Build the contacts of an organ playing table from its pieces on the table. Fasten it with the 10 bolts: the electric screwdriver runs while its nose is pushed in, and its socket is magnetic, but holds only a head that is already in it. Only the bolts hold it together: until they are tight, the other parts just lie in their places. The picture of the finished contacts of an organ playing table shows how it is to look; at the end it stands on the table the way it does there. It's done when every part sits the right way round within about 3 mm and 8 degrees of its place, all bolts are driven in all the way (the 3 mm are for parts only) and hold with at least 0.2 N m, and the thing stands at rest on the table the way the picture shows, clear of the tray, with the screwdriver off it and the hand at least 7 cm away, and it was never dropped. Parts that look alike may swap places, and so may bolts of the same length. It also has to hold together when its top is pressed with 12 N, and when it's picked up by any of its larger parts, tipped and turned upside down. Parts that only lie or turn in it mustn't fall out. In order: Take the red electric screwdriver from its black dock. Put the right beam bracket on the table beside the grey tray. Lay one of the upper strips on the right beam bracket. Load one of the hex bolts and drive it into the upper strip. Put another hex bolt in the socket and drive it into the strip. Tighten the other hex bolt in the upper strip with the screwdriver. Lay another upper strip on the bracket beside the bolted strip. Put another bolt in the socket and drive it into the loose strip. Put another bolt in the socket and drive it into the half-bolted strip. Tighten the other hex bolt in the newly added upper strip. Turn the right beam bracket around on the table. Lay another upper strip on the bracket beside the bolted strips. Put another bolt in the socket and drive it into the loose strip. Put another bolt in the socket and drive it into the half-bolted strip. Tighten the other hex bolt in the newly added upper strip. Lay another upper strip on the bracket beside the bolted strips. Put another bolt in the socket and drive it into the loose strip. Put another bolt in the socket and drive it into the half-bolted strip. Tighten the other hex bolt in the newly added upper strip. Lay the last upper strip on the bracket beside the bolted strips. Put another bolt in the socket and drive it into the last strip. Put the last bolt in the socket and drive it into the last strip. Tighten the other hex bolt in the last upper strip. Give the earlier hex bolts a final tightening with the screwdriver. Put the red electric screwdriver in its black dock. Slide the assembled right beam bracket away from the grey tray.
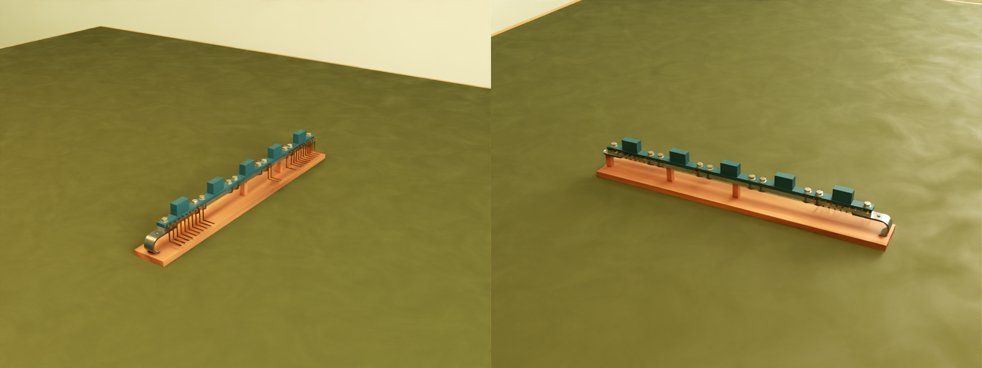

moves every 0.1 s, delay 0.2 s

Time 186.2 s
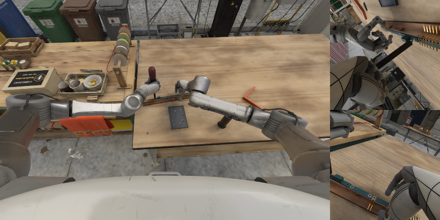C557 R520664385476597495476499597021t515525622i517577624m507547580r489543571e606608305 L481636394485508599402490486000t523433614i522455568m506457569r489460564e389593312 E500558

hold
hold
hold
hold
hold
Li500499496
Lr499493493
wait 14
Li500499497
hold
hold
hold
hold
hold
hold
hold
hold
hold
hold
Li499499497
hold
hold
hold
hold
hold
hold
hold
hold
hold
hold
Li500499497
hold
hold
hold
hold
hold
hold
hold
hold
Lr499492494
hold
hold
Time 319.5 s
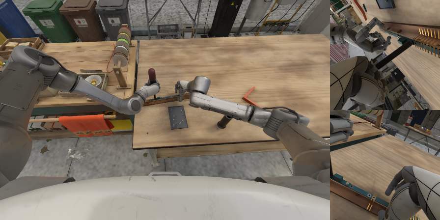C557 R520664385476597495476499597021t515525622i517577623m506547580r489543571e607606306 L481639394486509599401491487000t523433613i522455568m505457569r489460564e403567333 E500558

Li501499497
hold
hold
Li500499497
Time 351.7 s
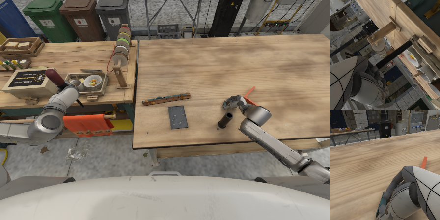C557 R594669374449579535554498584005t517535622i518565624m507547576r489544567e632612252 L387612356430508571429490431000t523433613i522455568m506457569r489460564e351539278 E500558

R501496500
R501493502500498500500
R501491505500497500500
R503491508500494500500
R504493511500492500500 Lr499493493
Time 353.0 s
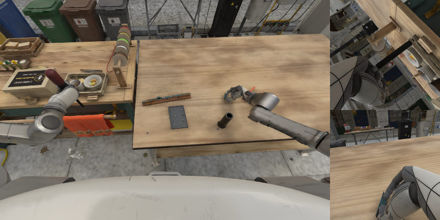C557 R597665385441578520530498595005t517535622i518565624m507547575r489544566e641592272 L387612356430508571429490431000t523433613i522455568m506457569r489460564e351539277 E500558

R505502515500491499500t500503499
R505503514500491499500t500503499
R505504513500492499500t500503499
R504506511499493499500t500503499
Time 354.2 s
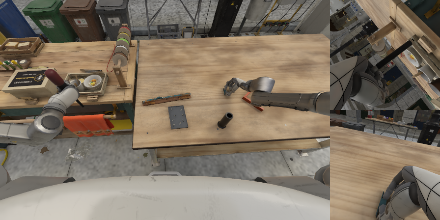C557 R600668397465593502504499600005t517535622i518565624m507547575r489544566e636571300 L387612356430508571429490431000t523433613i522455568m506457569r490460564e351539277 E500558

R494497499498499475500t500503499
R494498499498499476500t500503499
R494499499498500476500t499503499
R494501499498500476500t499503499e477500525
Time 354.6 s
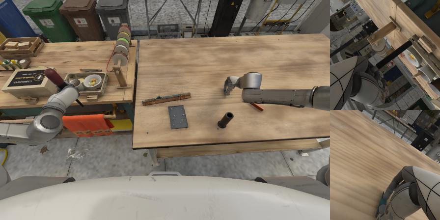C557 R600667397501600500503500600005t517535622i518565624m507547575r489544566e634569305 L387611356430508571429490431000t523433613i522455568m506457569r489460564e351538277 E500558

R494501499498500475500t499503499
R495501500498500475500t499503499
R494502499498500476500t499503499 Li500499498
R495502498498500477500t499502500
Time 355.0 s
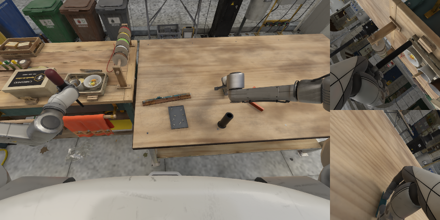C557 R599667397536593498504500600005t517535622i518565624m507547575r489544566e626569314 L387612356430508571429490431000t523433613i522455568m506457569r489460564e351539277 E500558

R496503499498500481500t499502500
R498502499499500486500t499502500e477508513
R499502498499500492500t499503499
Rt499503499
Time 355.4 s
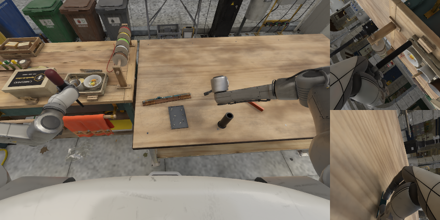C557 R599667397564577496504501600004t517535622i519564623m507547575r489544566e615573321 L387612356430508571429490431000t523433613i522455569m506457569r489460564e351539277 E500558

Rt500501500i500499500 Li500499497
Rt500499500i500499500
Ri500501500
hold
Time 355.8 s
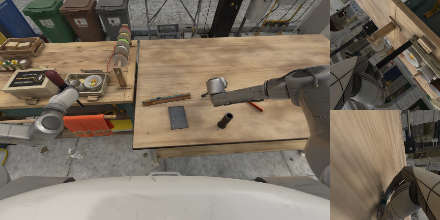C559 R597670391569572496504502600004t517535622i519564623m507547575r489544566e610577317 L386615349430508571429490431000t523433613i522455568m506457569r489460564e350541271 E500558

Rt500498500i500502500
Rt500498500i500502500
Rt499494500i499507500m500500501r500500501
Ri499507500m500500502r500499503
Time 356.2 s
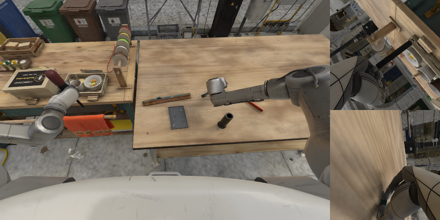C557 R598668397569572496504502600005t517534622i519565623m507547575r489544566e612575323 L387613356430508571429490431000t523433613i522455568m506457569r489460564e351539277 E500558

Rm500500504r500499504
Rm500500504
R501498499r500500502
R501496499 Li499499497
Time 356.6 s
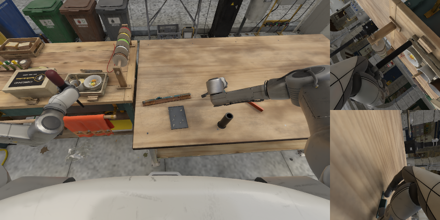C557 R598668397569572496504502600014t516529622i518572623m507547577r489543569e612575323 L387613356430508571429490431000t523433613i522455568m506457569r489460564e351539277 E500558

Rm500501501
hold
hold
hold
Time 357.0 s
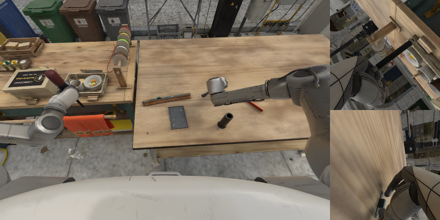C557 R598668397569572496504502600015t516528622i518573623m507547579r489543571e612574323 L387613356430508571429490431000t523433613i522455568m506457569r489460564e351539277 E500558

hold
Li500499497
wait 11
R500496499
R500492499
R501488499501504502500
R501486500501510505500
R502487500502518508500
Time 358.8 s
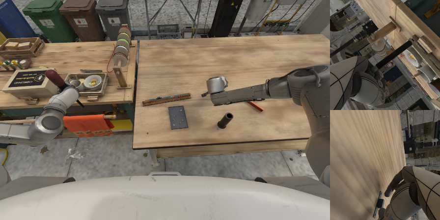C557 R598666397569572496504502600016t516528622i518573623m507547580r489543571e612573323 L387613356430508571429490431000t523433613i522455568m506457569r489460564e351539277 E500558

R502490500503525511500t500501500i500499500e493500505
R502493499505529513500
R502495498506531513500t500503499i500498499m500500499r500500499
R502497497508532512500i500498499m500500497r500500497
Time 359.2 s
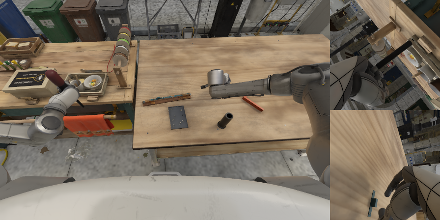C557 R598662397557580482529501596015t516528622i518573623m507547580r489543571e612572324 L387613356430508571429490431000t523433613i522455568m506457569r489460564e351539277 E500558

R502497497510532511500m500500496e495506501
R502497496511531510500t500501500r500500497
R501497496512531509500i500499500m500500498r500501498
R501498495513531507500
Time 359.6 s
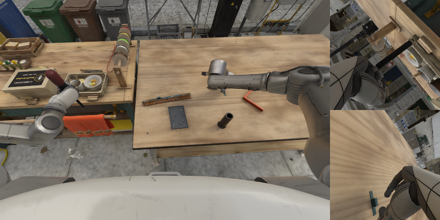C557 R598661395529592472570500572012t517531621i518571623m507547577r489544569e611575323 L387613356430508571429490431000t523433613i522455568m506457569r489460564e351539277 E500558

R501499494513531506500t500501500m500500499e498509498 Lr499493492
R501499494513530504500i500499500
R501500495513528502500t500501500
R500501496510522501500t500501500
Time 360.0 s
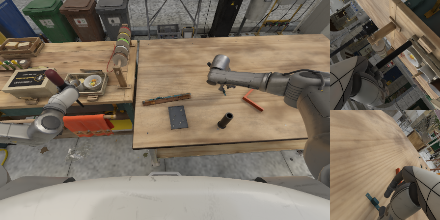C557 R597660394506598483595500532011t517532622i518570623m507547575r489544567e612578322 L387612356430508571429490431000t523433613i522455568m506457569r489460564e351539277 E500558

R500501496507515500500i500499500
R500500498504507500500t500501500
R500500499501502500500
Rt500501500i500499500
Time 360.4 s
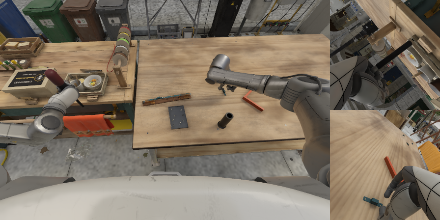C557 R596661393500600498600500498010t517533621i518569623m507547575r489544567e611582320 L387612356430508571429490431000t523433613i522455568m506457569r489460564e351539277 E500558

Lr499493493
hold
Rt500499501i500501501m500501504r500499505
hold
Rm500500502 Lr500493493
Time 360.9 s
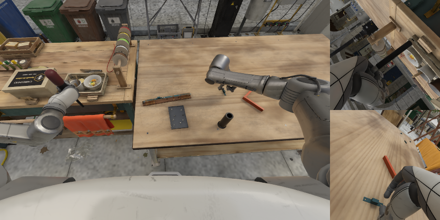C557 R596661393500600498600500496008t517534621i518568623m507547575r489544567e611582320 L387612356430508571429490431000t523433613i522455568m506457569r489460564e351539277 E500558

Rm500500502
hold
Rm500500502
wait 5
R501500499500499500500t500502500i500499500
R502502500500496500500t500505499i500496499m500500498r500500498
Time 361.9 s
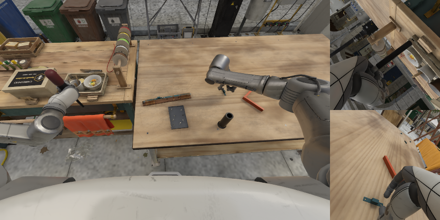C557 R596661393500600498600500497010t517533622i518569624m507547580r489543571e611582320 L387612356430508571429490431000t523433613i522455568m506457569r490460564e351539277 E500558

R504504502500492500500t500501500i500499500m500499500r500500499 Lr499493494
R505507504500487500500r500500501
R506509504500486500500r500500501e505498498 Li500500496
R505509503501488501500m500500501
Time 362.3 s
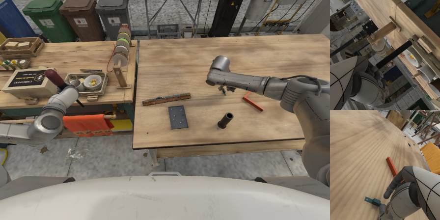C557 R597662394501600498600499505006t517535622i518567623m507547579r489544570e612582320 L387612356430508571429490431000t523433613i522455568m506457569r490460564e351539277 E500558

R504507502501492501500
R502506500
R501505499
R501504499
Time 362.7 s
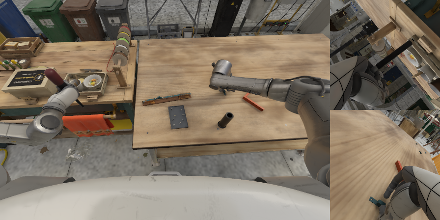C557 R599666396500600498598500521007t517534622i518568624m507547580r489544571e614581318 L387612356430508571429490431000t523433614i522455568m506457569r489460564e351538277 E500558

R501503499 Li500499497
R500502499 Lr499493493
R500501499
hold
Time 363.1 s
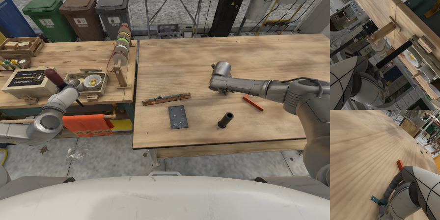C557 R599668396500600498598500521007t517534622i518568624m507547580r489544571e613583318 L387612356430508571429490431000t523433614i522455568m506457569r489460564e351538277 E500558

hold
Rt500503500i500497500
Rt501505500i500495500
Rt501505500
Rt501505500i501495500
Rt501505500i501495500
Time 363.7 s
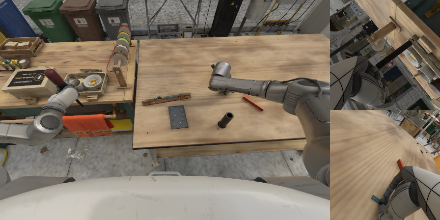C557 R599668396500600498598500521004t517536622i518566624m507547580r489544571e613583318 L387612356430508571429490431000t523433614i522455568m506457569r489460564e351538277 E500558

Rt501505500i501495500
Rt500501499i500499499
Rt500504498i500496497m500500498r500500499
Rt500505498i500495497m500500496r500500497
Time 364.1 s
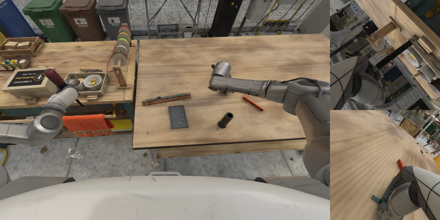C557 R599668396500600498598500521000t518541623i519562625m507547580r489544571e613583318 L387612356430508571429490431000t523433614i522455568m506457569r489460564e351538277 E500558

Ri501495498
Rm500500496r500500497
Rm500500497r500500497
Rm500500497r500500497 Li499499497r500493493
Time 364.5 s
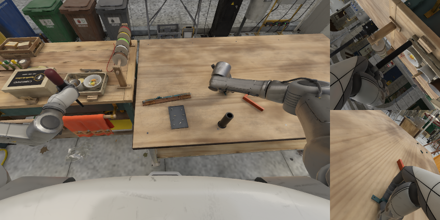C557 R599668396500600498598500521000t518541622i519561623m507547577r489544569e613583318 L387612356430508571429490431000t523433614i522455568m506457569r489460564e351538277 E500558

Rm500500497r500500497
Rm500500497r500501497
Rm500500497r500501497
Rm500501498
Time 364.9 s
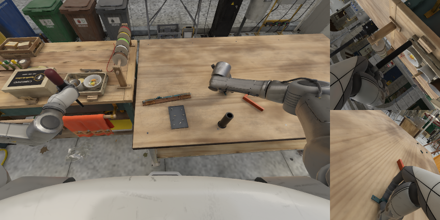C557 R599668396500600498598500521000t518541622i519561624m507547573r489544565e613583318 L387612356430508571429490431000t523433614i522455568m506457569r490460564e351538277 E500558

Rm500501498r500501498
Li500499497
Lr499493493
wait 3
R501497499
R501495498
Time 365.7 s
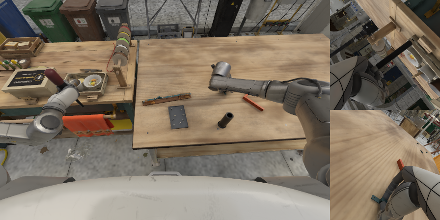C557 R599668396500600498598500521000t518541622i519561624m507548569r489545562e613583318 L387612356430508571429490431000t523433614i522455568m506457569r489460564e351538277 E500558

R500493498
R500491499
R500490499
R501491499
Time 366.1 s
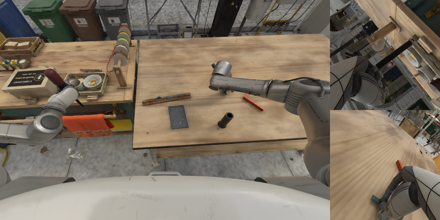C557 R599666396500600499598500521000t518541622i519561624m507548569r489545562e614582318 L387612356430508571429490431000t523433614i522455568m506457569r489460564e351538277 E500558

R501495499
Lm499492496
hold
hold
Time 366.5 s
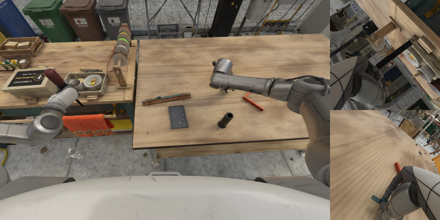C557 R599663396500600499598500521000t518541622i519561624m507548569r489545562e615581318 L387612356430508571429490431000t523433614i522455568m505457569r489460564e351538277 E500558

hold
Lm500492496
hold
hold
hold
Lm500492496
hold
hold
hold
hold
Li500499498
hold
Ri500496498
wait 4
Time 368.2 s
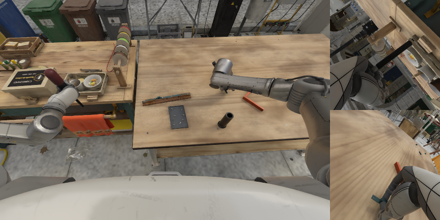C557 R599663396500600498598500521000t518541622i519561624m507548569r489545562e615581318 L387612356430508571429490431000t523433613i522455568m506457569r489460564e351538277 E500558

Li500499497
Lm501492496
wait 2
Lm500492496r499493492
R501496499
R500493499500499500500
R497487499500496500500 Lm499492496
R493482498500491500500
R485481496500482500500e510485497
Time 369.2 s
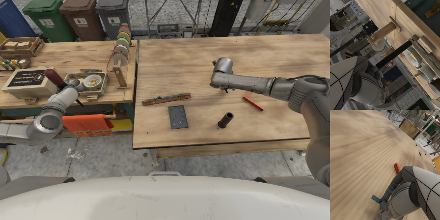C557 R598662396501600498598500522000t518541622i519561624m507548569r489545562e615580318 L387612356430508571429490431000t523433613i522455568m506457569r489460564e351538277 E500558

R477483495500474500500t500505498
R470487494500468501500t500505498 Lr500493493
R465492493500466501500t500505498e510490495
R461493492500465501500t500505498
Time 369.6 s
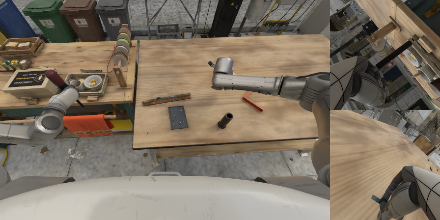C557 R590655395502600499586499551000t518542622i519561624m507548569r489545562e620575316 L387613356430508571429490431000t523433613i522455568m506457569r489460564e351539277 E500558

R457494492500464501500t500505498
R454496491500465501500t500505498e501495502 Li499499497
R451497490500466501500t500505498
R449497490500467501500t500505498 Lr499493493
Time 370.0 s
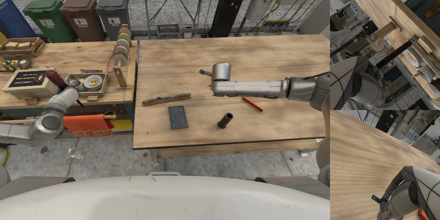C559 R571654385502600499549500587000t518542622i519561623m507548569r489545562e622574308 L385615350430508571429490431000t523433613i522455568m506457569r490460564e350541271 E500558

R448497490500470501500t500505498e489498510
R447498490500474501500t500505498
R447499490500477501500t500505498
R447500490500482501500t500504498e477505517 Li500499497
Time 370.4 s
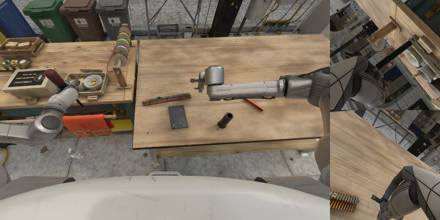C557 R550651388503600500504499600000t518542622i519561623m507548569r489545562e621570318 L387612356430508571429490431000t523433613i522455568m506457569r489460564e351539277 E500558

R447500490500488501500t500504498
R448501490499492501500t500504498
R448500491500496501500t500505499e464510517 Lr499493494
R448501490t500505499 Lm500492496
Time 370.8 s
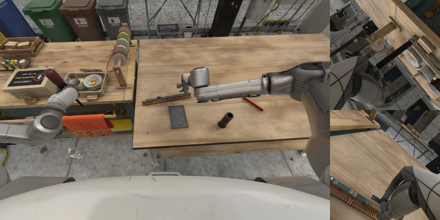C557 R527651384502600501480500598000t518541622i519561623m507548569r489545562e611571325 L387612356430508571429490431000t523433613i522455568m506457569r489460564e351538277 E500558

R448501490t500505499
R448503490t500505498e455513513
R448504490t500505498
R451507490t500504498
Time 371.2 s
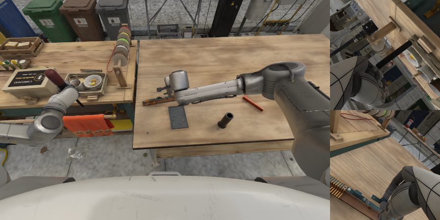C557 R504652380502600500478500598000t518542622i519561623m507548569r489545562e595577331 L387612356430508571429490431000t523433613i522455568m506457569r489460564e351539277 E500558

R455510491t500504498e457513504
R466510493t500504498
R478508495t500505499
R489506496t500505499
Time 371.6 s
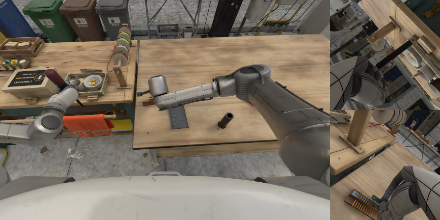C557 R483656377502600500478500598000t518542622i519561623m507548569r489545562e576583335 L387612356430508571429490431000t523433613i522455568m506457569r489460564e351539277 E500558

R497504497t500505499
R501503498t500504498
R501503499t500504498
Rt500504498
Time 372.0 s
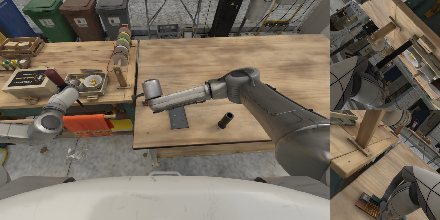C557 R479659376502600501478500598000t518542622i519561623m507548569r489545562e569586334 L387612356430508571429490431000t523433613i522455568m506457569r489460564e352539277 E500558

Rt500505498
Rt500505499 Lr500493493
Rt500504499
Rt500504498
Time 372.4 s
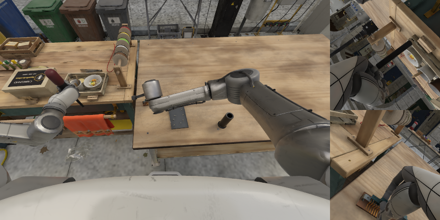C557 R479660376502600501478500598000t518542622i519561623m507548569r489545562e569587334 L387612356430508571429490431000t523433613i522455568m506457569r489460564e351539277 E500558

Rt500504498
Rt500504498 Lr499493493
Rt500505499
Rt500505499
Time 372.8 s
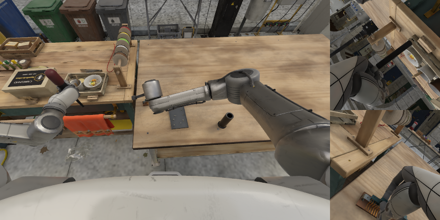C557 R479660376502600501478500598000t518542622i519561623m507548569r489545562e569587334 L387612356430508571429490431000t523433613i522455568m506457569r490460564e351539277 E500558

Rt500505499
Rt500504498
Rt500504498
Rt500504498
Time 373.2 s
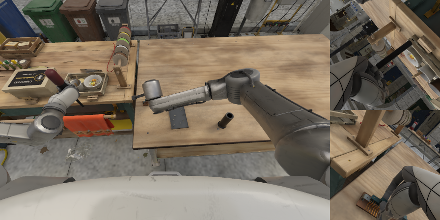C557 R479660376502600501478500598000t518542622i519561623m507548569r489545562e569586334 L387612356430508571429490431000t523433613i522455568m506457569r489460564e351539277 E500558

Rt500504498
Rt500505498
Rt500505499
Rt500504499
Rt499504499
